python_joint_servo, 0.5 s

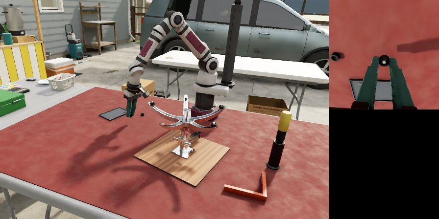R joints 44 39 107 -31 37 77, 266 -319 54, -8 -19 -98, 93 -37 0, 18. Camera 1217 218 557, -86 -32 -40, -36 93 3
arm.servo_j([0.762, 0.676, 1.864, -0.545, 0.643, 1.342])
arm.gripper.move(0.018)

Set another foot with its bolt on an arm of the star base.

arm.servo_j([0.580, 0.617, 1.745, -0.493, 0.799, 1.033])
arm.gripper.move(0.010)
